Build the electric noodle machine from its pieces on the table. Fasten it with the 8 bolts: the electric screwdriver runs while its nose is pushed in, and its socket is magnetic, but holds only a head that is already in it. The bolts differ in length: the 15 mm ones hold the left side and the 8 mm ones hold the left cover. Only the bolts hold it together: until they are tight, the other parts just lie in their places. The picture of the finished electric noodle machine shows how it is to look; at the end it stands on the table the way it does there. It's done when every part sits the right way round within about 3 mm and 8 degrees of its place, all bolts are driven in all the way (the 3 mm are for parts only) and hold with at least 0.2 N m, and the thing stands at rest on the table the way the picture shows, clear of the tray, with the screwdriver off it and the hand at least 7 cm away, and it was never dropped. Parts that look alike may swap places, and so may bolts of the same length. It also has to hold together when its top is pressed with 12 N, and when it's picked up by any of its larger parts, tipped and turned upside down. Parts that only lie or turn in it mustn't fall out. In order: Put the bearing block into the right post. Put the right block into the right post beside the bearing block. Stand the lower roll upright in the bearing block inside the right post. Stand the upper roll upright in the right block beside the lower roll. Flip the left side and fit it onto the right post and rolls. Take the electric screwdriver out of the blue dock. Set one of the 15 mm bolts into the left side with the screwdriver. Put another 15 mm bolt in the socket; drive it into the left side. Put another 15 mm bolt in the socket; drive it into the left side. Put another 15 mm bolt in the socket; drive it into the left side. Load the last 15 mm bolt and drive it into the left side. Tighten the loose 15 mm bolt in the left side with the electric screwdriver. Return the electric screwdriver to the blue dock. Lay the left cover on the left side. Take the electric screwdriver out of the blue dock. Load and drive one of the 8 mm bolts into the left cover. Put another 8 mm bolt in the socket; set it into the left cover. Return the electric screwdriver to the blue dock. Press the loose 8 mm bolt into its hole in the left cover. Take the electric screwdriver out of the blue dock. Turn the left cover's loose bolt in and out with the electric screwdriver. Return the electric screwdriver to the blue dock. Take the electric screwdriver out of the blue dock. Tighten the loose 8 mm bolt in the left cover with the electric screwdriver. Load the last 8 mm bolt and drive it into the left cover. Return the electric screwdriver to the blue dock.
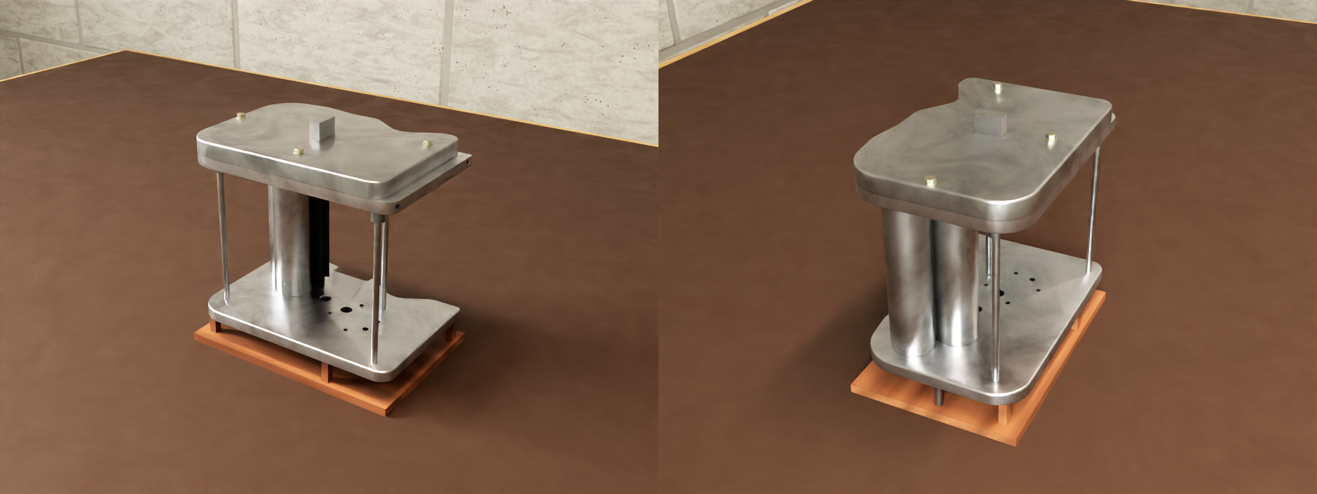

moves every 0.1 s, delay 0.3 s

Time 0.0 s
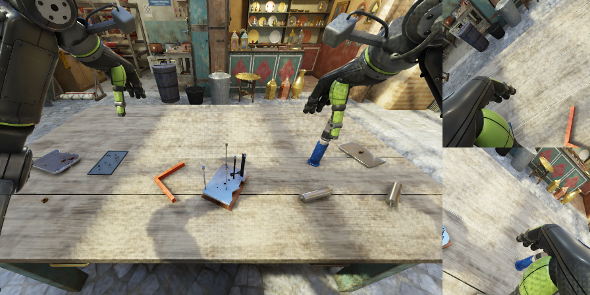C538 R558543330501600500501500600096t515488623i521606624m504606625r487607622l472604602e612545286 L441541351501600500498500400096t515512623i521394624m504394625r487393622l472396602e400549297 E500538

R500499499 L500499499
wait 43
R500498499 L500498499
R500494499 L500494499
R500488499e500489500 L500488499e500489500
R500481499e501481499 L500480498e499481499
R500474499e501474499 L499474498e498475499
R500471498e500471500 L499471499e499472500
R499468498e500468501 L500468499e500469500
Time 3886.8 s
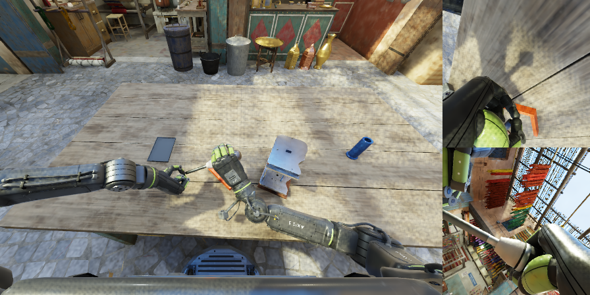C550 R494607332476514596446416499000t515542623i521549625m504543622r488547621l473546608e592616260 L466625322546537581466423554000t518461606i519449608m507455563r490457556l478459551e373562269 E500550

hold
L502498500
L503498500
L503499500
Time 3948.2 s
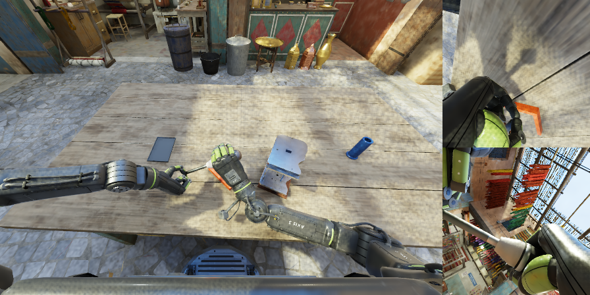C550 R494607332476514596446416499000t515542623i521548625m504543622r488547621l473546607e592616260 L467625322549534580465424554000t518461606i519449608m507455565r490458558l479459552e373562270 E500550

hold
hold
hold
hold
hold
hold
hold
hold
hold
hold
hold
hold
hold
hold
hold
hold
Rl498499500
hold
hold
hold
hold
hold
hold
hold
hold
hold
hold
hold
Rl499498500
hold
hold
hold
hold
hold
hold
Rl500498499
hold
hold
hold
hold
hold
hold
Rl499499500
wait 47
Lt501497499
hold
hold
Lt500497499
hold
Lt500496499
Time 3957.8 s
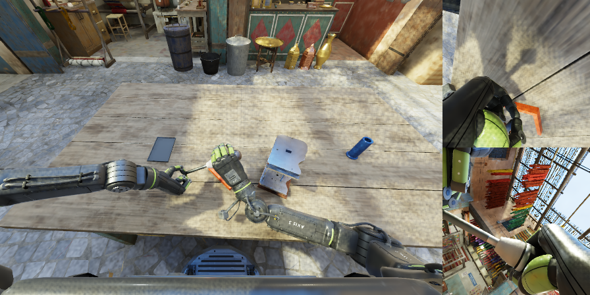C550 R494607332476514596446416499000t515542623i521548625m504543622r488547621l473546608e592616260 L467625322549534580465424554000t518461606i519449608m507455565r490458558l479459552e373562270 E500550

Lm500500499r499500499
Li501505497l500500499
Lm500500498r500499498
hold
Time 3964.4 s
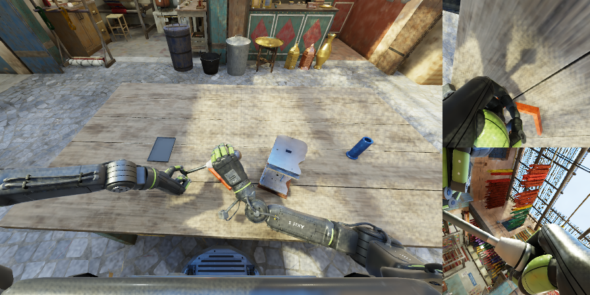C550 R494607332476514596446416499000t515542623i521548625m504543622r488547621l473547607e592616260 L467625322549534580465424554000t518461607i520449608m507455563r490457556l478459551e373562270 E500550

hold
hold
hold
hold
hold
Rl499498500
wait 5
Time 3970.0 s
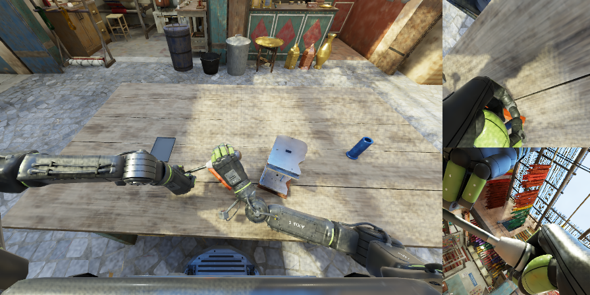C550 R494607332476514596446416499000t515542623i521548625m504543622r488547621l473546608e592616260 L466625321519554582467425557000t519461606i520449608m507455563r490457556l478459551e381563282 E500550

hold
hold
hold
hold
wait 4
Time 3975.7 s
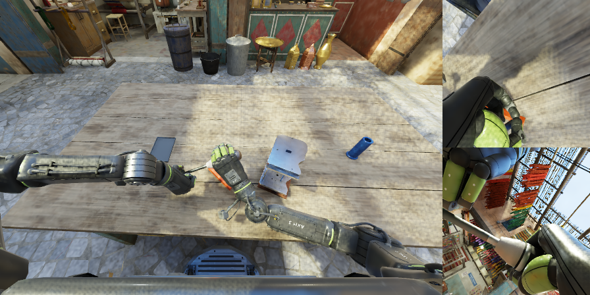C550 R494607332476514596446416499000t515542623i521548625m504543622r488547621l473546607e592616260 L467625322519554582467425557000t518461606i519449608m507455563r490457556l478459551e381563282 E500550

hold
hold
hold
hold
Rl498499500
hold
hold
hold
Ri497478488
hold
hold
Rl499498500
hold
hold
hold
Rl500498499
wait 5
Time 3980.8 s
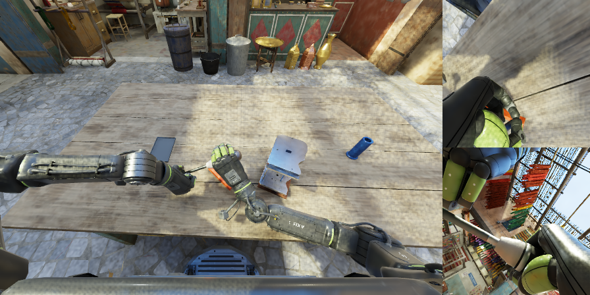C550 R494607332476514596446416499000t515542623i521548625m504543622r488547621l473546608e592616260 L467625321519555581467426558000t518461606i519449608m507455563r490457556l478459551e381563282 E500550

L501498500491505500500
L500498499491506500500
L500498499491506500500
L501498499493504500500
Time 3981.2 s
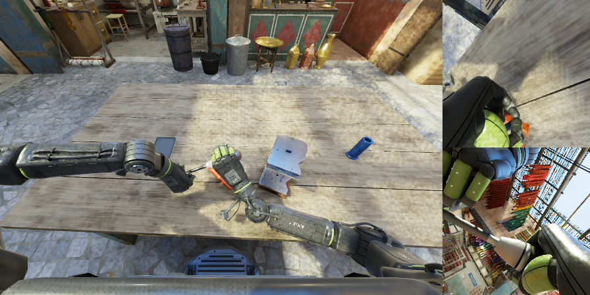C550 R494607332476514596446416499000t515542623i521548625m504543622r488547621l473546608e592616260 L467626321524565572471434569000t518461606i519449607m507455563r490457556l478459551e382560283 E500550

hold
hold
hold
hold
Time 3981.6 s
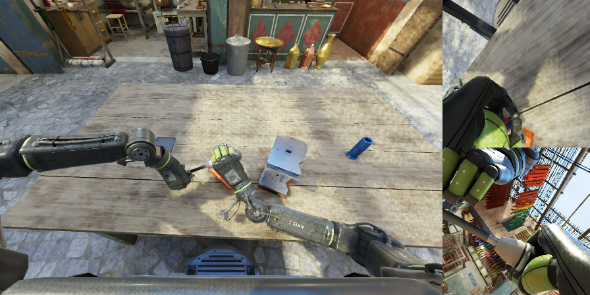C550 R494607332476514596446416499000t515542623i521548625m504543622r488547621l473546608e592616260 L467626321530573561477443579000t518461606i519449607m507455563r490457556l478459551e383558285 E500550

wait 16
Rl499498499 L500498500498501500500
L500498500494503500500
L501498501492505500500
L501499501491505500500
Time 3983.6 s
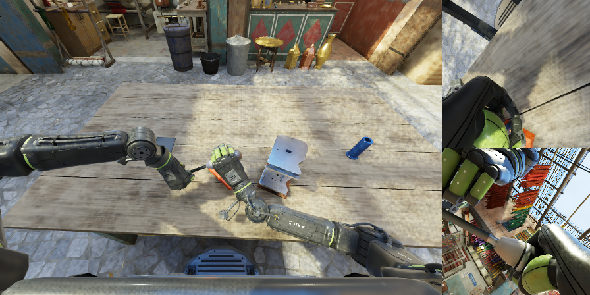C550 R494607332476514596446416499000t515542623i521548625m504543622r488547621l473546608e592616260 L467626321530574561477444579000t518461606i519449607m507455563r490457556l478459551e383558285 E500550

L500499500491505500500
L499499500491505500500
L500500500491506500500
L501501500491506500500
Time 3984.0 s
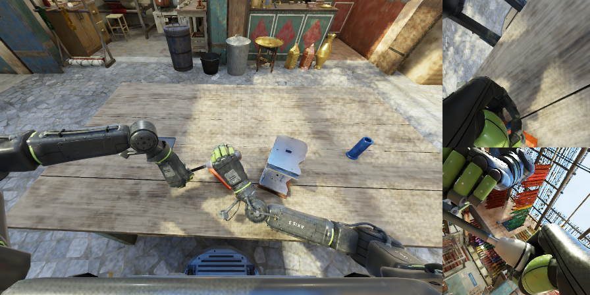C550 R494607332476514596446416499000t515542623i521549625m504543622r488547621l473546608e592616260 L467626321534580549482454587000t517461606i519449607m507455563r490457556l478459551e385558287 E500550

L501500500493504501500
hold
hold
hold
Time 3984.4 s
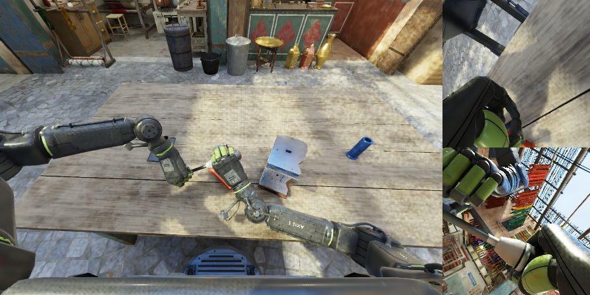C550 R494607332476514596446416499000t515542623i521548625m504543622r488547621l473546608e592616260 L467626320537585537489465593000t517461606i519449607m507455563r490457556l478459551e387559290 E500550

hold
hold
hold
hold
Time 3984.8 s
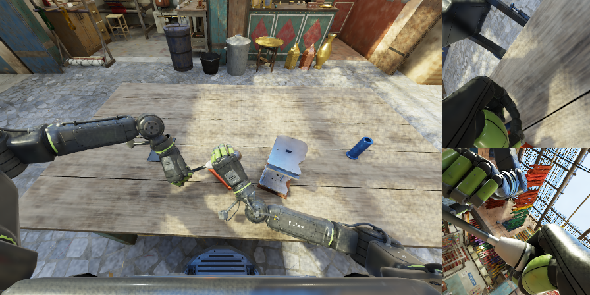C550 R494607332476514596445416499000t515542623i521548625m504543622r488547621l473546608e592616260 L467626320537587534491467594000t517461606i519449607m507455563r490457556l478459551e388559291 E500550

hold
hold
hold
Rl498499500
hold
Li501503498
hold
Ri498478488
Rl499498499
Lt501495498
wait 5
Lt501496497
hold
hold
Rl498498500
Li500503499
hold
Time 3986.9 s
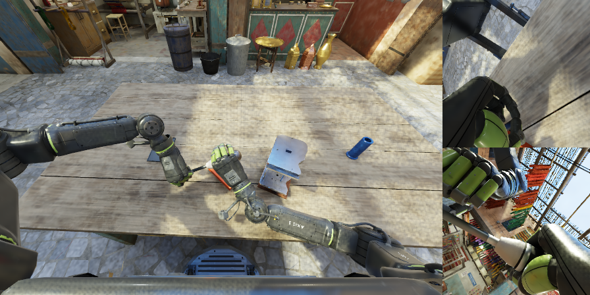C550 R494607332476514596445416499000t515542623i521549625m504543622r488547621l473546608e592616260 L467626320537587534491467594000t517461606i520449607m507455563r490457556l478459551e388559291 E500550

hold
L500499499
hold
hold
Rt505523490
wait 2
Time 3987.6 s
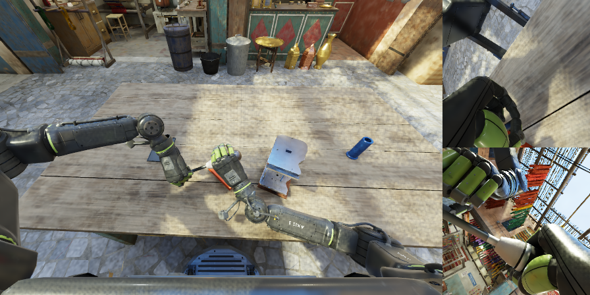C550 R494607332476514596445416499000t515542623i521548625m504543622r488547621l472547608e592616260 L467626320537587534491467594000t518461606i519449607m507455563r490457556l478459551e388559291 E500550

hold
hold
hold
hold
Rl499498499
hold
hold
hold
hold
hold
hold
hold
hold
Rl498498500
hold
hold
hold
hold
Lt502495498
hold
hold
hold
hold
hold
hold
hold
hold
hold
Lt501495497
hold
Rl499498499
hold
hold
hold
hold
hold
hold
hold
hold
hold
hold
hold
Rl498498500
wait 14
Rl499498499
hold
hold
hold
hold
hold
hold
hold
hold
Lt500495497
hold
hold
hold
hold
hold
hold
hold
L500499499499499504500
L500498499499498507500
L499499499499498506500
Rl498498500 L498500499
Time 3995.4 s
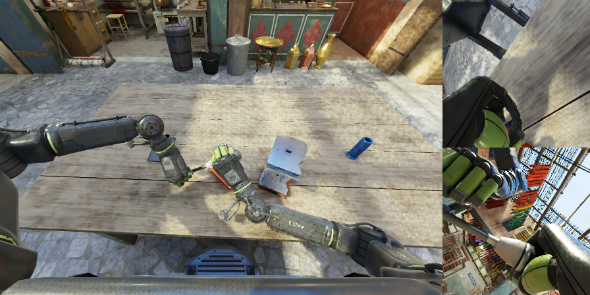C550 R494607332476514596445416499000t515542623i521548625m504543622r488547621l473547608e592616260 L467626320536587534491467594000t518461606i519449608m507455563r490457556l478459551e388559291 E500550

L497501499
L497501499
L498501499t501497499i501504498m500500501
Lr500501501l500500501
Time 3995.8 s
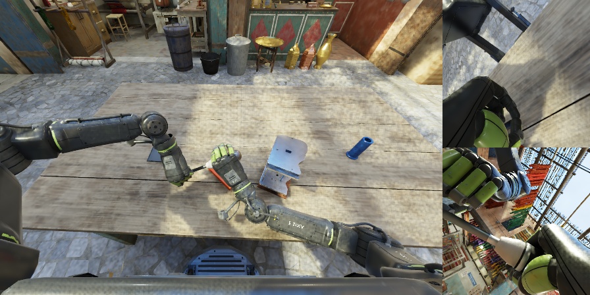C550 R494607332476514596446416499000t515542623i521548625m504543622r488547621l472547608e592616260 L466626320529590533491468594000t517460606i519449608m507455563r490457556l478459551e390558292 E500550

Lt501496498i501505497
Rm501497498 Lr499500500l501500500
Lm500500499l500500499
Lr500499499
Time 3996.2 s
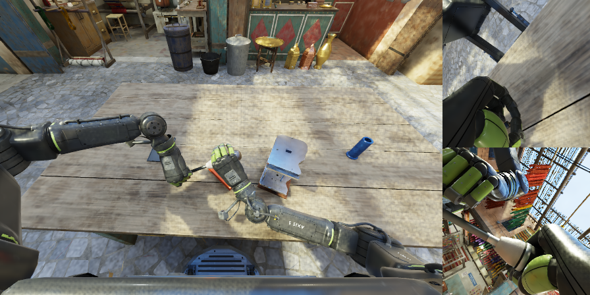C550 R494607332476514596446416499000t515542623i521548625m504543622r488547621l472547608e592616260 L465627320529590533491468594000t518460606i520449608m507455564r490457557l478459552e389559292 E500550

Rl499498499
hold
Rt504524489
hold
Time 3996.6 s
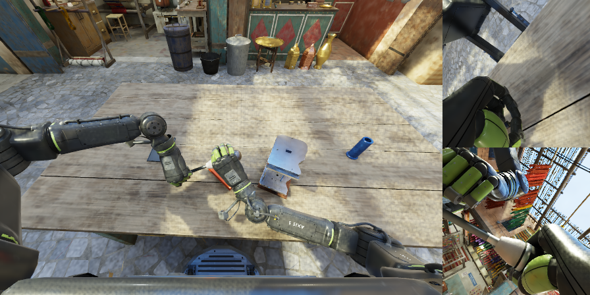C550 R494607332476514596446416499000t516542623i521549625m506543622r488547621l472547608e592616260 L465627320529590533491468594000t518460606i520449608m507455563r490457556l478459551e389559292 E500550

hold
hold
hold
hold
hold
hold
hold
hold
hold
hold
hold
hold
hold
hold
hold
hold
Rl499498499
hold
hold
hold
hold
hold
hold
hold
Rt503524490
hold
Rl498499500
Rt503524489
hold
hold
hold
hold
hold
hold
hold
hold
hold
hold
hold
hold
hold
Rl499498500
hold
hold
hold
hold
hold
hold
hold
hold
hold
hold
hold
hold
hold
hold
hold
hold
hold
Rt502524489
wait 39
Lt500498499i500502498m500500502r500501501l501500501
Lt500502499i499496499m499501506r499500503l501501503
Lt500507501i499491500m499501509r500502508l501502507
Lt500508502i499490501m499499507r500502505l500501504
Lt500505501i499493501m500499504r500501503
Lt500502500m500500502r500500502l500500502
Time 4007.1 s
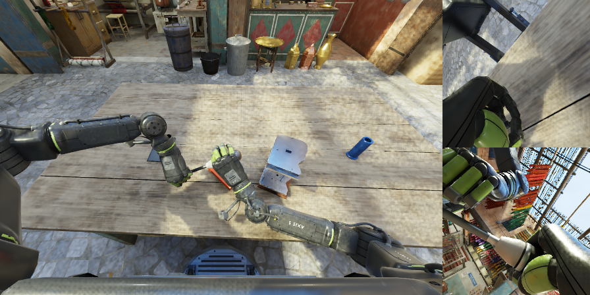C550 R494607332476514596446416499000t515542623i521549625m506543622r488547621l473546608e592616260 L465627320529590533491468594000t518461605i520448607m506456567r490457558l478459553e389559292 E500550

Lr500500502l500500502
Lm500500502r500500502
Lm500500501l500500501
Lm500500501r500501501
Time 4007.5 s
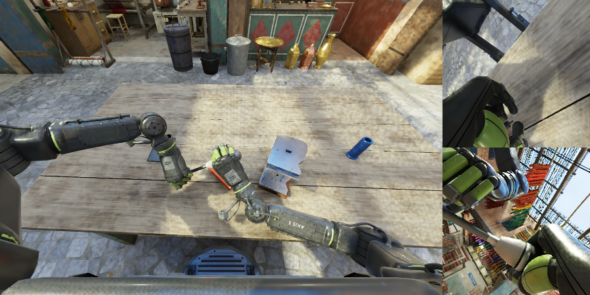C550 R494607332476514596446416499000t515542623i521549625m506543622r488547621l473546608e592616260 L465627320529590533491468594004t518467607i518439608m506456573r490459564l478460557e389559292 E500550

L499497498
L497494497l501501501
L494490495
L492487493
L489483492e490489490
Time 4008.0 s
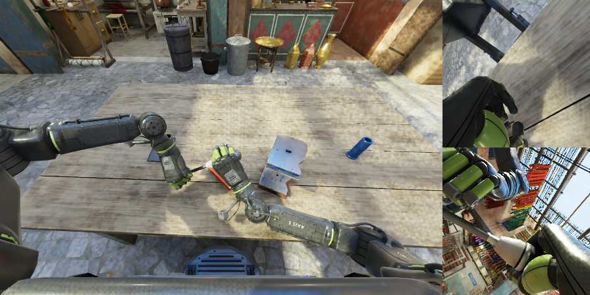C550 R494607332476514596446416499000t515542623i521549625m506543622r488547621l473546608e592616260 L465626320529590533491468594005t518467607i518439608m506456574r490460566l478460559e389559292 E500550

Re500500500 L487481492
Rt501524489 L490486494e492493491
Re501505500
R501496499500500500500 Le500496501
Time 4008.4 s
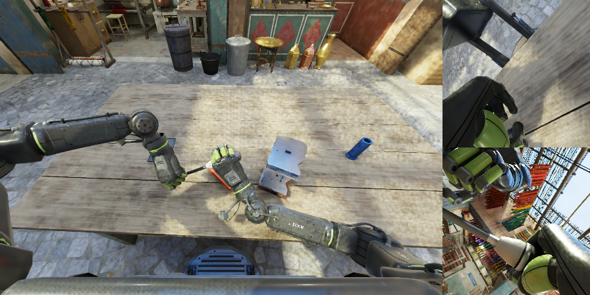C551 R496607335476514596446416499000t515542623i521549625m506543622r488547621l473546608e594616262 L463621320530589533491468594005t518467607i518439608m506456574r490460566l479461560e388556291 E500550

hold
hold
hold
hold
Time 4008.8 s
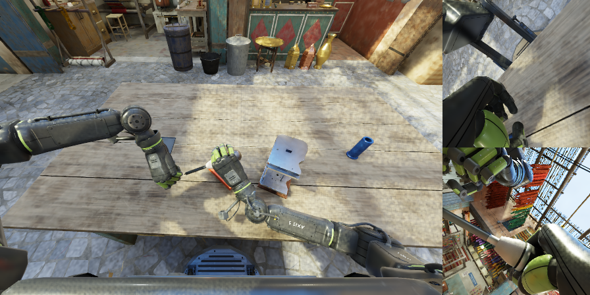C550 R494607332476514596446416499000t515542623i521549625m506543622r488547621l473546608e592616260 L459618317529590533491468594005t518467607i518439608m506456574r490460566l479461560e384554286 E500550

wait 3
R501497499
R501494499
R501490499
R501486500
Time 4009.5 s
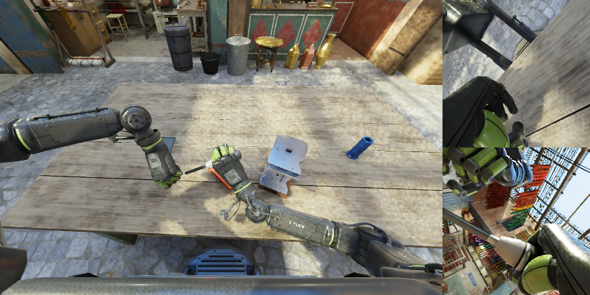C550 R494606332476514596446416499000t515542623i521549625m506543622r488547621l473546608e592616260 L459618317529590533491468594005t518467607i518439608m506456574r490460566l479461560e384553286 E500550

R501484500
R501485499i498479489
R500489498
R500493498
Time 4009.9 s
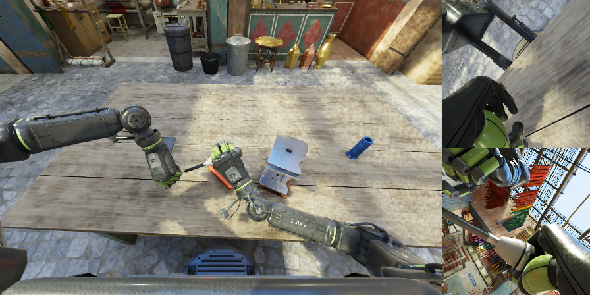C550 R494602332476514596446416499000t515542623i521549625m506543622r488547621l473546608e592616260 L459618317529590533491468594005t518467607i518439608m506456574r490460566l479461560e384554286 E500550

hold
hold
hold
hold
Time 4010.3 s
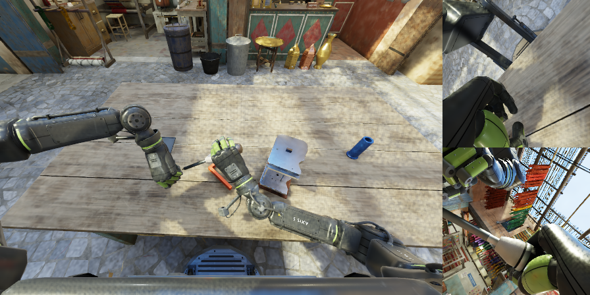C550 R494598332476514596445416499000t515542623i521549625m506543622r488547621l473546608e592615261 L459618317529590533491468594005t518467607i518439608m506456574r490460566l479461560e384554286 E500550

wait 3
B499499500
B493491500
B484480500
B475468500
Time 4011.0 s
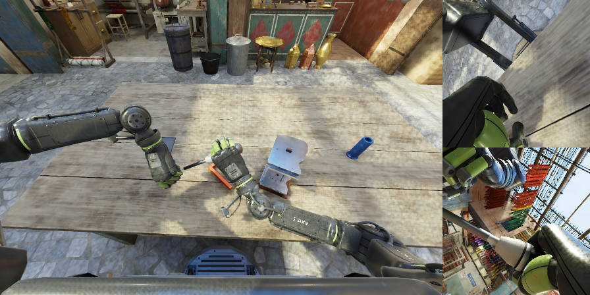C550 R494598332476514596446416499000t515542623i521549625m506543622r488547621l473546608e592615261 L459618317529590533491468594005t518467607i518439608m506456574r490460566l479461560e384553286 E500550

B468459500
B465455500
B465456500
B469462500
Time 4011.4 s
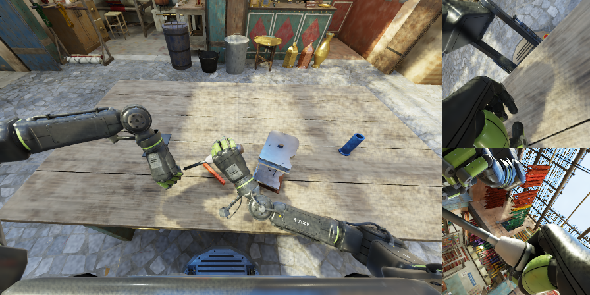C550 R498598331477514596445416499000t515542623i521549625m506543622r488547621l473546608e595615260 L463617315530590533491468594005t518467607i518439608m506456574r490460566l479461560e386553287 E500550

B477471500
B486482500
R497500503
hold
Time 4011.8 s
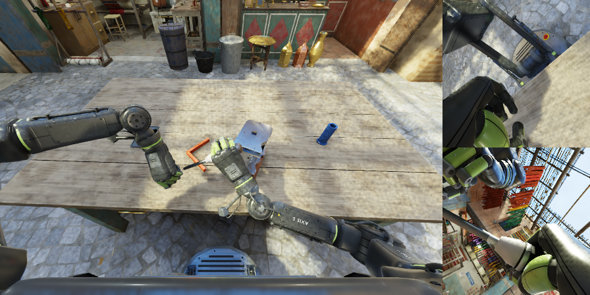C551 R499601332475514596446416498000t515542623i521549625m506543622r488547621l473546608e596618264 L464620316529590534490468594005t518467607i518439608m506456574r490460566l479461560e387556287 E500550

hold
hold
hold
hold
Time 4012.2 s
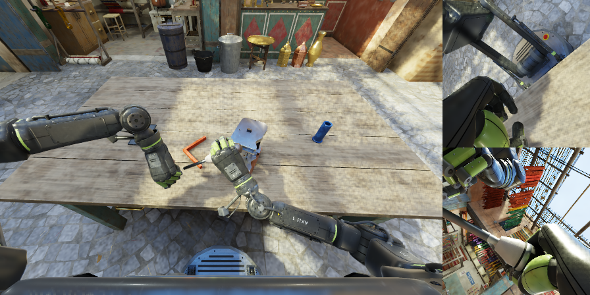C550 R492597336475514596446416499000t515542623i521549625m506543622r488547621l473546608e591614265 L457616320529590533490468594005t518467607i518439608m506456574r490460566l479461560e382552289 E500550

hold
hold
hold
hold
